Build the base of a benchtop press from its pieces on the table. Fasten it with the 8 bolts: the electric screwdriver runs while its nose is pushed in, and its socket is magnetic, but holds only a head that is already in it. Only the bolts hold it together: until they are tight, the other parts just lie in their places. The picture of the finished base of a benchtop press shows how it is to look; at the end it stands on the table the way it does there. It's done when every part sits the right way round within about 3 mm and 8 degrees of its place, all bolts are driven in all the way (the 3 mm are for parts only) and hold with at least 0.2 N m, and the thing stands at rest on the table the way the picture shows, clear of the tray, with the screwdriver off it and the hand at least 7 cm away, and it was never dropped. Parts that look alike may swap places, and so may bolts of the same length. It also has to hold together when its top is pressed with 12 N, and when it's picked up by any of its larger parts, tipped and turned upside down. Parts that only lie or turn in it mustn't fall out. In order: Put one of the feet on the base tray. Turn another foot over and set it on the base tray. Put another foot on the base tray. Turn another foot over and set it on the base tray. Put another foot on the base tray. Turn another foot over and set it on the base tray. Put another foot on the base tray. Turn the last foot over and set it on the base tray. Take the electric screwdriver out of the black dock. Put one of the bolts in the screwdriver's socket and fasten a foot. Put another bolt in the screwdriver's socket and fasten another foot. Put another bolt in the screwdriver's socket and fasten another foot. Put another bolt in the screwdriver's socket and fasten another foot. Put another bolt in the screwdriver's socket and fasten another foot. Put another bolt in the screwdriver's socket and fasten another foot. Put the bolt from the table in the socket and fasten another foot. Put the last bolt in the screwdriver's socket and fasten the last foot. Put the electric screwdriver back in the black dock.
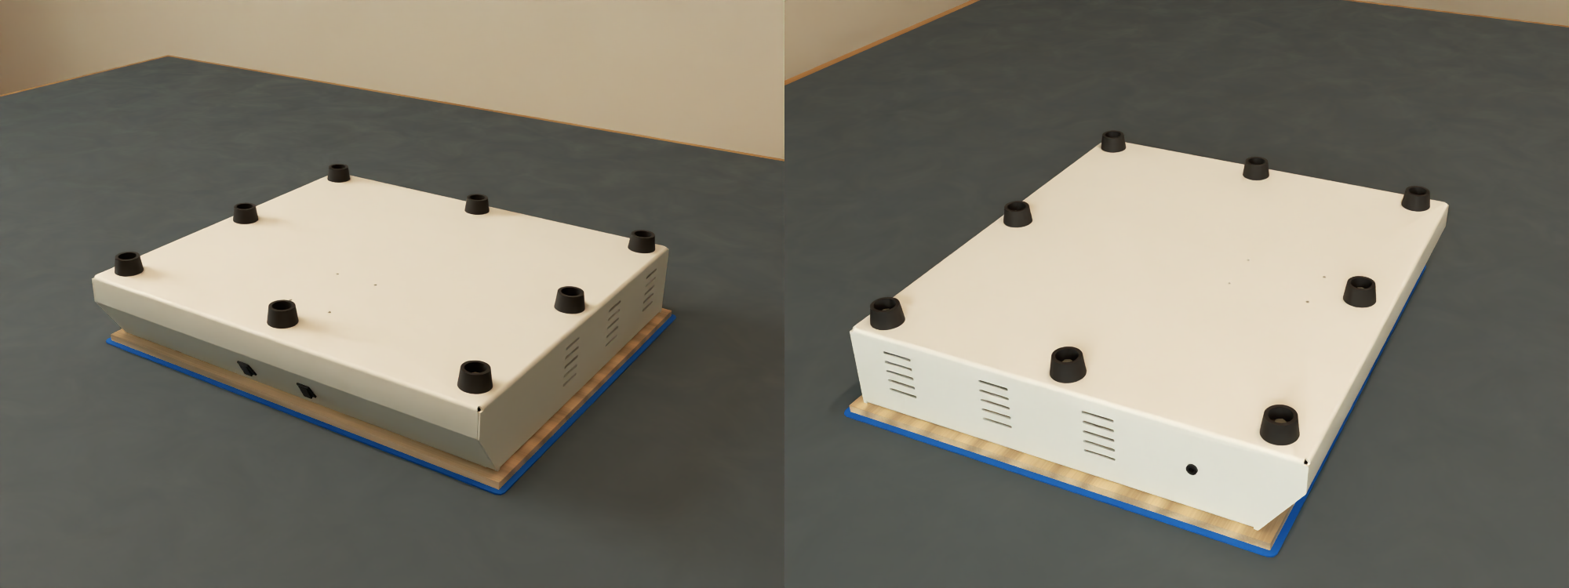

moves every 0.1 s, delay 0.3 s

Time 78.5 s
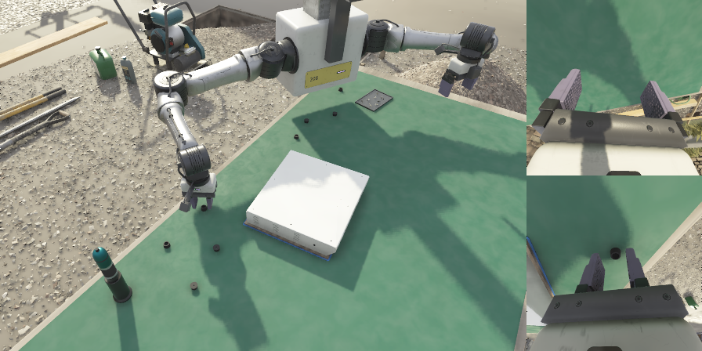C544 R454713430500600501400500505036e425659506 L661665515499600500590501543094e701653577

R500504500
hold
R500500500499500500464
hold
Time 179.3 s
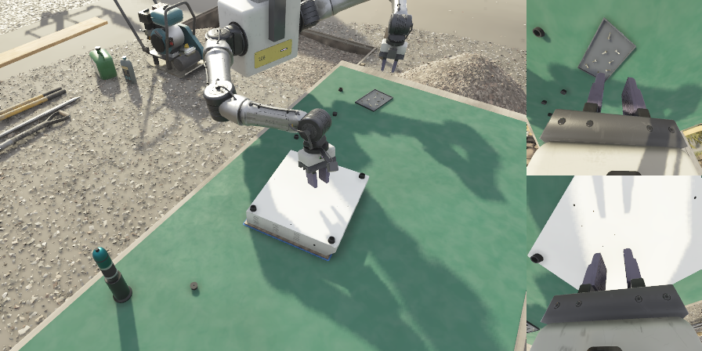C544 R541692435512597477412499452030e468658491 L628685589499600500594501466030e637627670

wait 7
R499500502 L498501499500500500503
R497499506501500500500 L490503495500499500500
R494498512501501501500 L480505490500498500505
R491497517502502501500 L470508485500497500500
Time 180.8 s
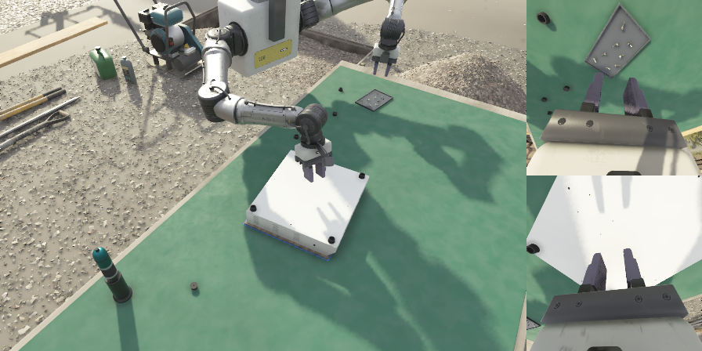C544 R538691441511597479412500453030e464658490 L618688584499600500595501470035e637626664

R483495536505503502500 L453513476500495501500
R483495536505503502500 L453513477500495500500
R483495536505503502500e479497502 L453514476499495500500
R484495537505503502500 L453514476499496500500e479499451
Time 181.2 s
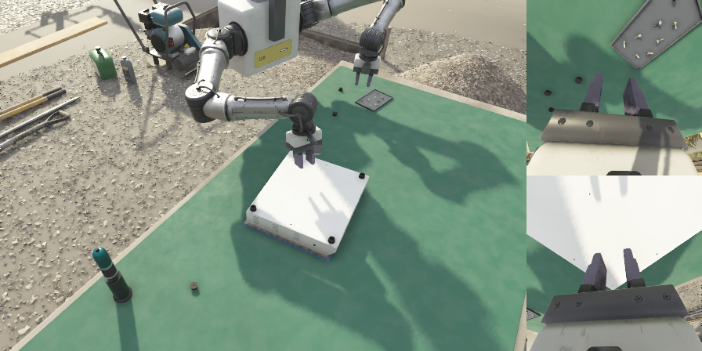C544 R531690454507598484410499456030e454659490 L598694574499600501597501477035e635623645

R484495537505502502500 L454513477500496501500
R485495536505502501500 L454512477500495501500
R485496535505503502500 L454514477500495500500e471504453
R485495532504503502500 L453513477499495500500
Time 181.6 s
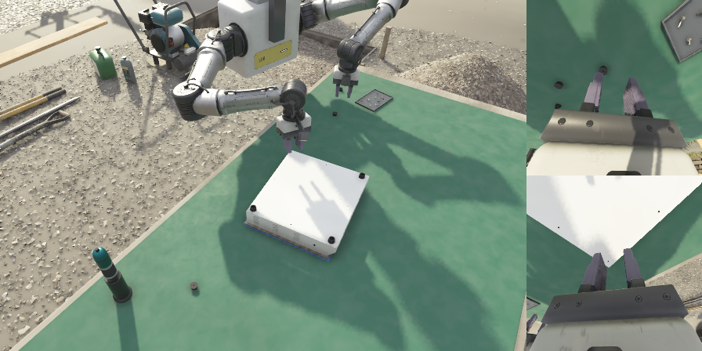C544 R524687470504599490408499460030e444658491 L577700563499600500599501484035e627622623

R486495529504502502500 L454513477500495500500
R489497524504502501500 L459511480500496500500e469507466
R491497520503501501500 L467509484499497500500
R494498515502501501500 L477506488499498501500
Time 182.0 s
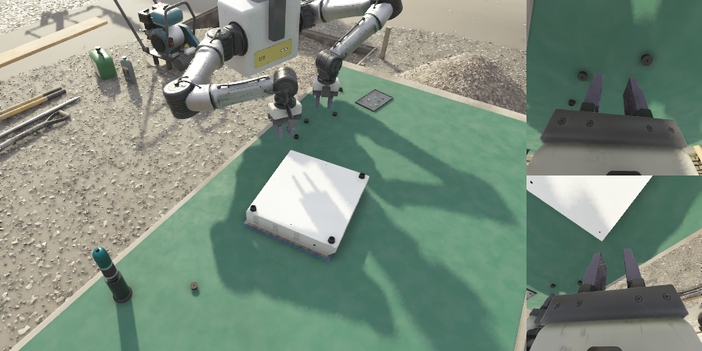C544 R517686485501600495407499464030e437657492 L557706552499600500600501492035e615623602

R497499510502501500500 L485504492500498501500
R499500505 L493502497
hold
hold
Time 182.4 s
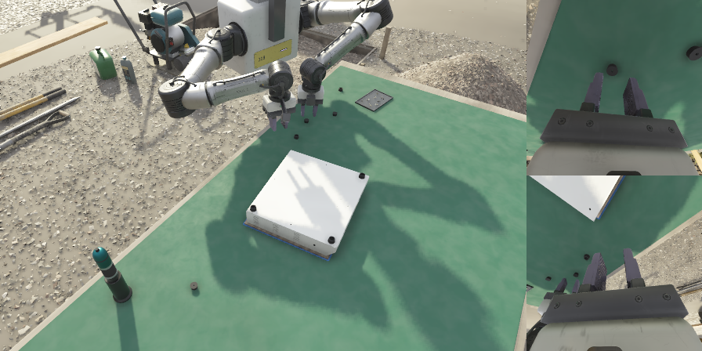C544 R513684493499600499406499466030e434657493 L544709546499600500600501496035e604627590

L501500500
hold
hold
hold
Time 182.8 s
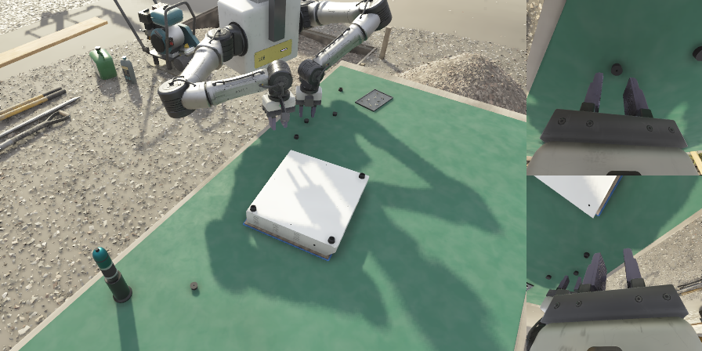C544 R513684493500600500406500466030e433657493 L543710545499600500600501497035e602627588

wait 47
L500503500
L500508500
L501513501e498504497
L501516501
L501515501
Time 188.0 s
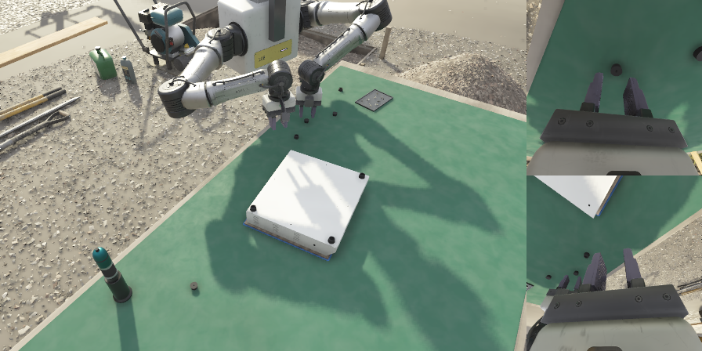C544 R513684493500600500406500466030e433657493 L543711545499600500600501497035e602628588

L500512500
L500507500
hold
hold
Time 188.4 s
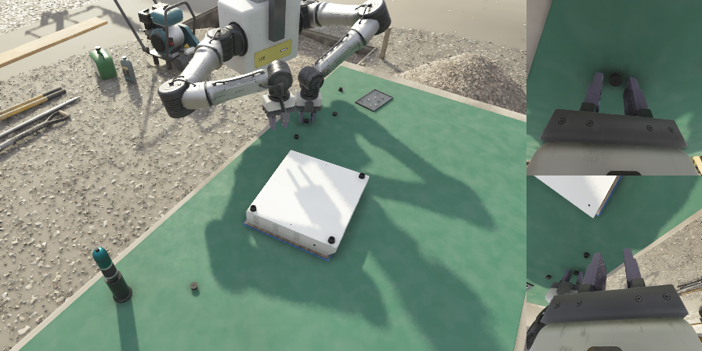C544 R513684493500600500406500466030e433657493 L543717545499600500600501497035e602631587

L500500500500500500465
hold
hold
hold
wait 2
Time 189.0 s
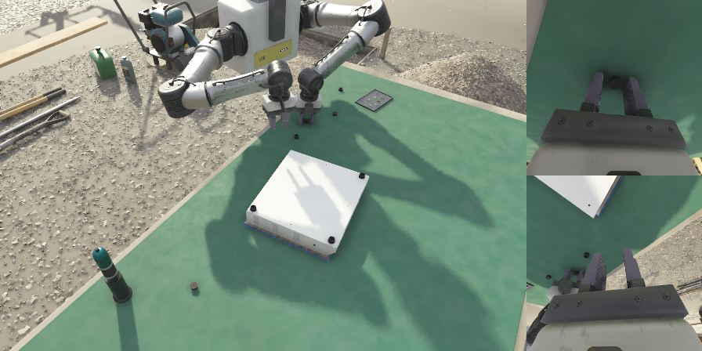C544 R513684493500600500406500466030e433657493 L543718545499600500600501497035e602632586

R500500500500500500504 L500499500
R502500502501500498500 L500492500
R505500505501499496503 L501484500500500501500
R508500508502498494500 L503482500500498505500
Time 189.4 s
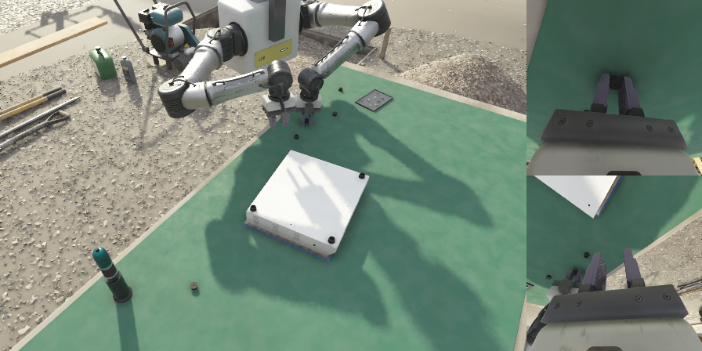C544 R513684493500600500406500466030e433657493 L543718545499600500600501497019e602632586

R511500510503498492503 L504484501499496509500
R513500512505498490500 L506487502499494513500
R515500514506497488500 L506489502499493515500
R516500515506497487500 L507490501499493516500e526511522
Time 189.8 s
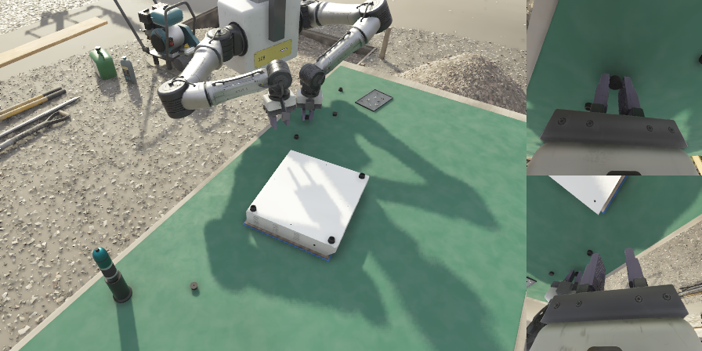C544 R515684495505600502407505465034e433657494 L543713545495600500600505498019e604630589

R516499515506497487500 L507490501499493516500
R516499515506498488500 L507489501499492516500
R516499516506498488500 L506489502498492517500
R516499516506497487500 L507490502497493517500
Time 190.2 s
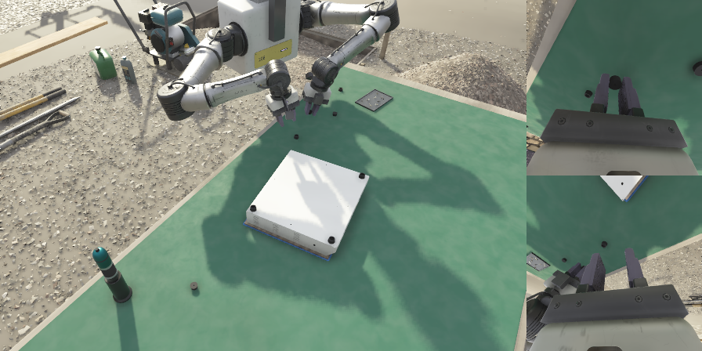C544 R521684501522597510411524462034e432660494 L546707546474597496596526508019e615633598

R516499515507497487505 L507490502496493516500
R515499515507497488500 L507489501496493516500
R515499516507497488500 L507488501496493515500
R515499516507497488500 L507489501496493515500
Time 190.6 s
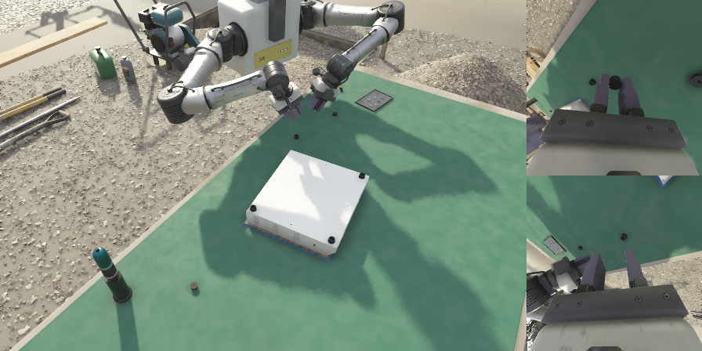C544 R528684508539590520418544462034e431663494 L549703547452587489586549517019e626641609

R515499516507497487497 L507489500495493516500e513519525
R515499516507497487500e500508501 L508488500494493516500
R515498516506497488500 L508488501494493515500
R515498515506498488507 L508488500494493515500
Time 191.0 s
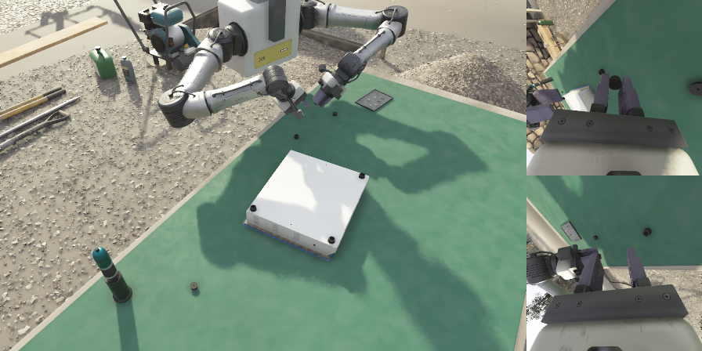C544 R535683515553579532430562464039e431668495 L552697547435573477570568521019e633649620

R515500515507498488500 L509490500494493516500
R514498515507497488500 L509488501493493515500
R514498516507497487500 L509488501493493515500
R514498516507497487500 L509487500493493515500
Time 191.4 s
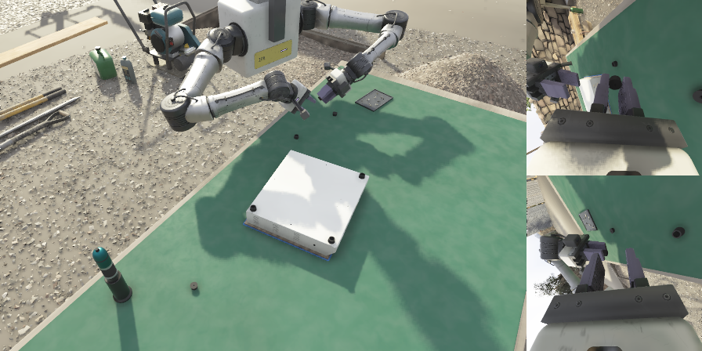C544 R542683523565564541444577469036e432672495 L556692547424554464549584521019e637658631

R514497515507497488500 L509488500492492515500
R515497515507497488500 L510488501492492514500
R515498516507497488500 L510488501492493513500
R514498515508498488500 L509489501493494512500
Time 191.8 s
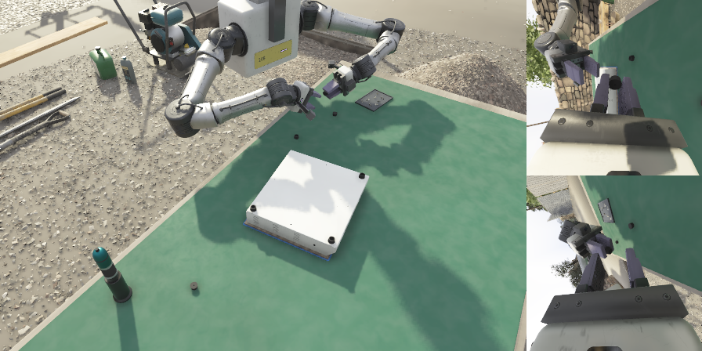C544 R548682530573546550461589476036e434679496 L560687548419531451527595515019e639670641

R513498514508498488500 L507492501494495510500
R513498514507497489500 L505494500495496507500
R513498513507497490500 L503496500496497505500
R511498511506498491500
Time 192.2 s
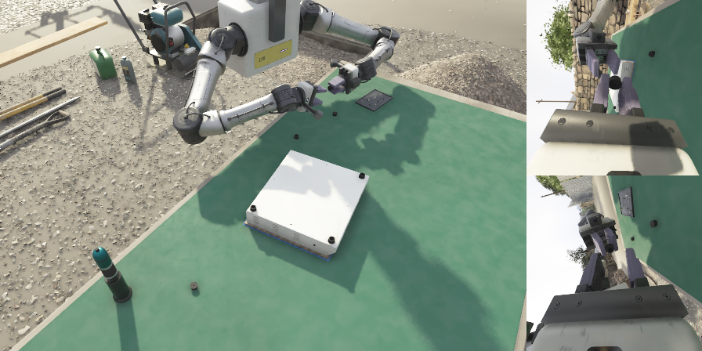C544 R554680537577526558478597485036e439688498 L564681548421509440507600505019e637683649

R508498510505498493500
R506499507504499495500
R504499504503499496500
hold
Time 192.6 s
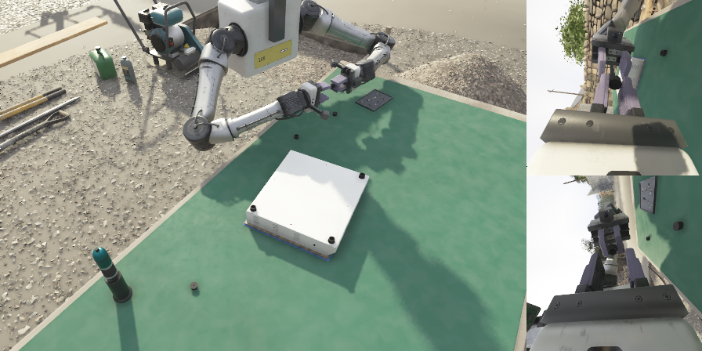C544 R559679542578508563494600495036e445699501 L566679548423499436499600500019e636689652

hold
R500500500
hold
hold
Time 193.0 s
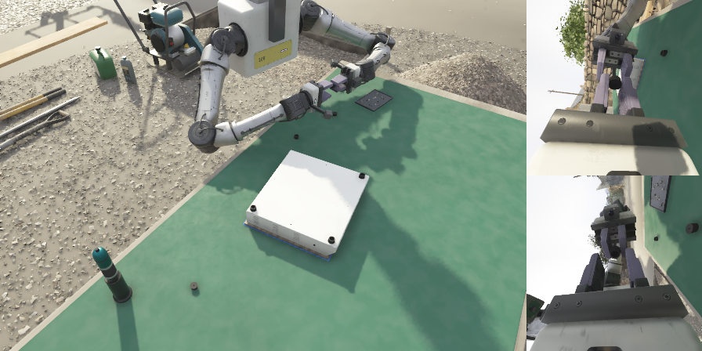C544 R561679544577500564500600500036e448704504 L566679548423499436499600500019e636689652

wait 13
R503500502
R507501505
R510501507
R509500507
R507500506
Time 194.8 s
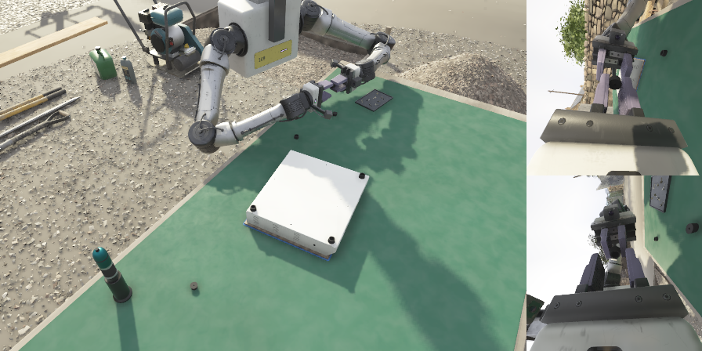C544 R561679545577501564499600500036e449704503 L566680548423499436499600500019e636689652

R505500504
R503500502 L500500500
hold
hold
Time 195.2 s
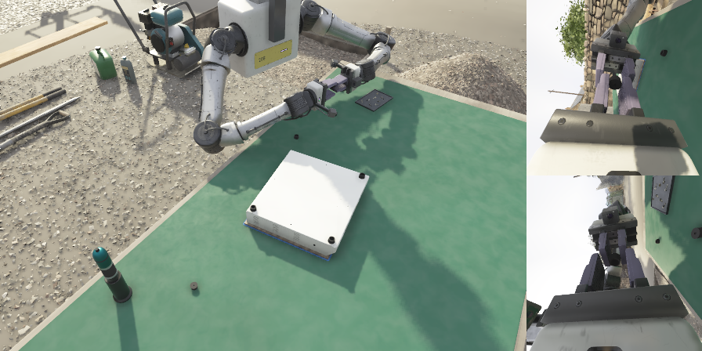C544 R565679548577501564500600500036e453704503 L566679548423499436499600500019e636689652

R500500501500500500464
hold
R500500500
hold
hold
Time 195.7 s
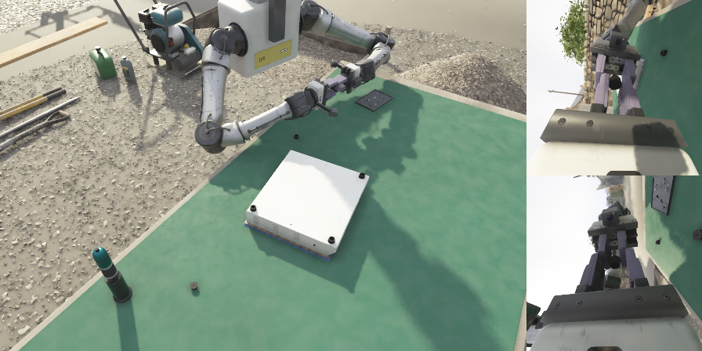C544 R566679548577501564500600500036e454704503 L566679548423499436499600500019e636689652

hold
hold
hold
hold
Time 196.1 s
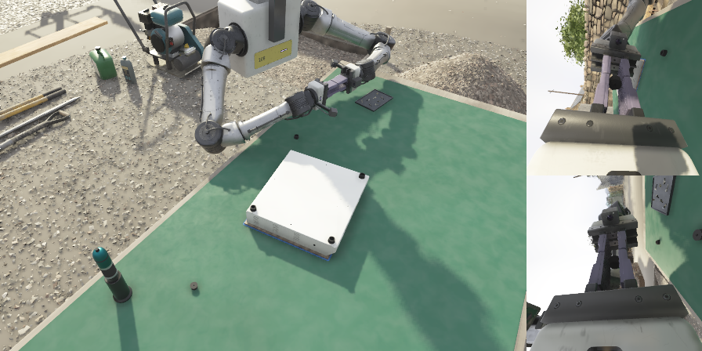C544 R566679548577501564499600500017e454704503 L566680548423499436499600500019e636689652

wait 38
L500500500500500500515
L500500500500500500514
hold
hold
hold
hold
R498500498e497496499 L501500501
R492500494 L504500503
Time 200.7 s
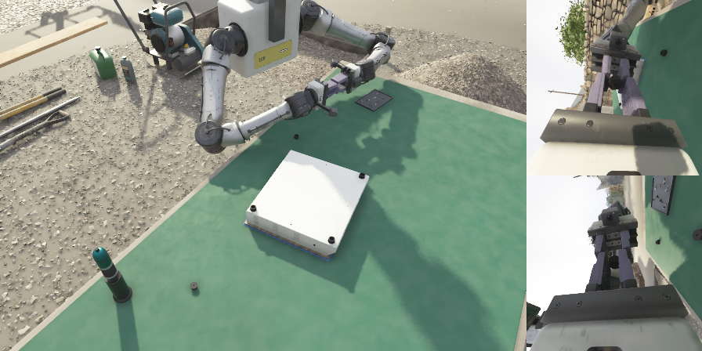C544 R566679548577501564500600500017e454704503 L566680548423499436499600500033e636689652

R487500488499500502500 L507500506
R484503483496501505500 L510500509
R484505479493501508500 L513500511500500500505
R486506476491501511500 L516500513
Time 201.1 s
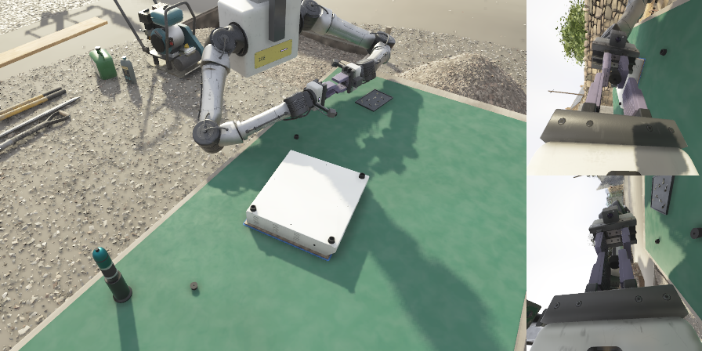C544 R564679546577501564499600499017e452703503 L567679549423499436499600500033e636689653

R488507475490501513500 L518500515500500500504e497506522
R489508476490501514500 L521499517
R488509476490501515500 L522500517
R487508475490501515500 L520500515e497504520
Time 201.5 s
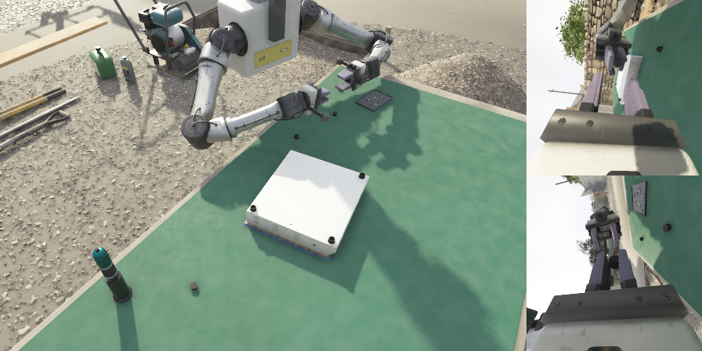C544 R557682537576518562486598488017e444696500 L573679555424499436499600500038e636690660

R487507475489501514500 L517500513
R487508475489501514500 L513501511
R487508475490501514500 L511500509
R487508475490501515500 L509500506e497504507
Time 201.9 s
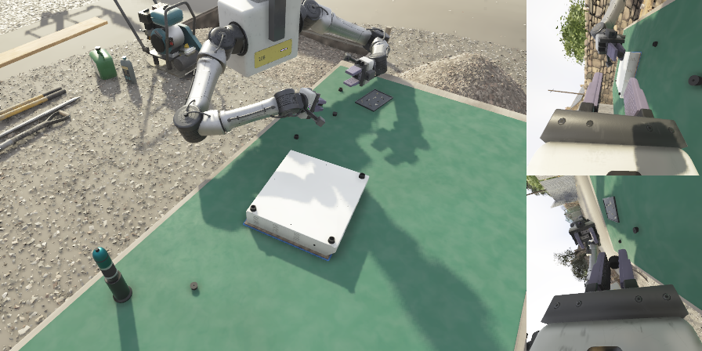C544 R552685526571544556465590474017e440684496 L582679562424500436499600500037e634691670

R488507475489501515500 L506500504
R487507475489501515500
R487507475490501514500
R487507475490502514500
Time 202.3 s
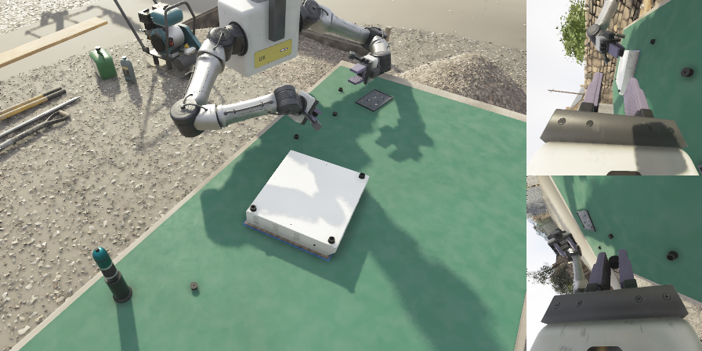C544 R547689515559566546447575461017e439677495 L586680566424499436499600500037e633692675

R486506475489501514500
R486506475489501515500
R487506475490501515500e506486497
R487506476490501515500
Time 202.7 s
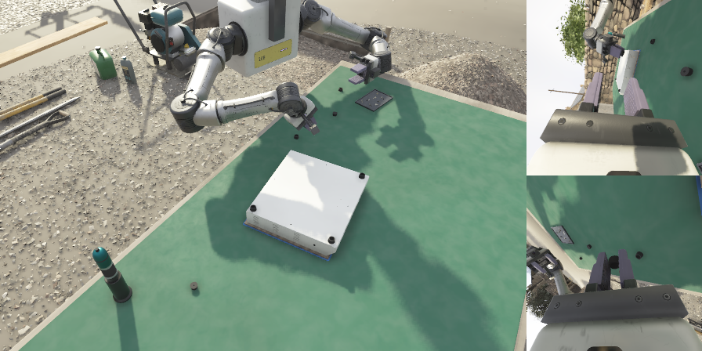C544 R541692504544584533432555452017e440671493 L587679566424499436499600500037e633692676

R486506475490501514500
R485507475490501514500
R486505477490501514500
R488504479491501513500
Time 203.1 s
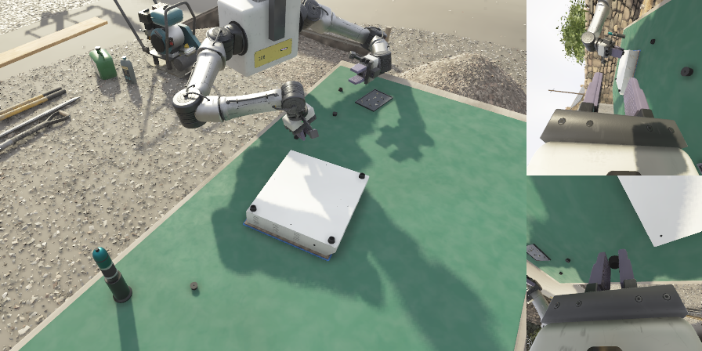C544 R535695492524595518422530446016e443665492 L587679566423499436499600500037e633692676

R491503482493501510500
R493503488495501507500
R495502492497501505500
L500500501
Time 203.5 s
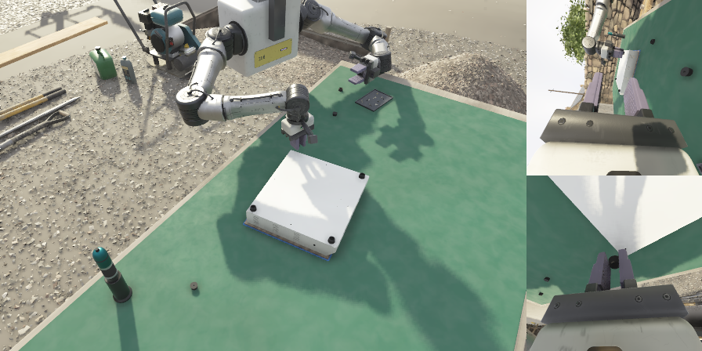C544 R529697482506600504417507444017e446663491 L587679566423499436499600500037e633692676

hold
hold
hold
hold
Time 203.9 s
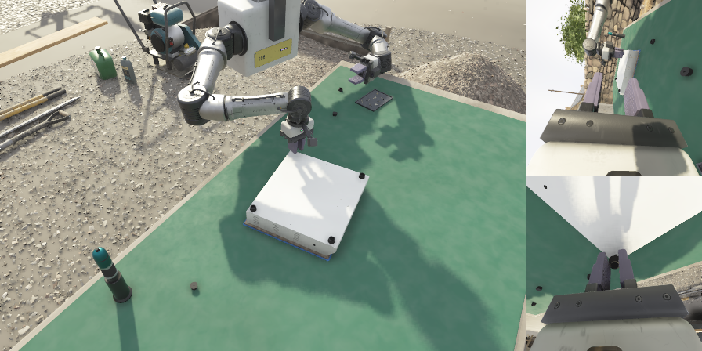C544 R528698479500600500416500445017e447662491 L587679566424499436499600500037e633692676

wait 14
R498503501
R497509503
R497512503
R498511502
R499509501
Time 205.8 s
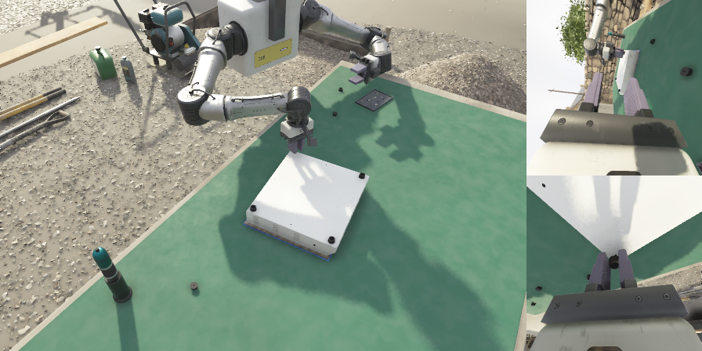C544 R527699480500600500416500445016e447662491 L587679566423499436499600500037e633692676

R500506500
R500503500
hold
hold
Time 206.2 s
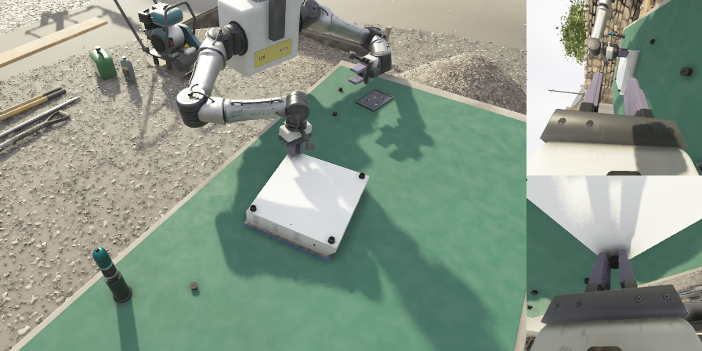C544 R526703480500600500416500445017e445664491 L587679566423499436499600500037e633692676

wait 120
R500503500500500500515
R500503500500500500513
hold
hold
hold
hold
R500499500
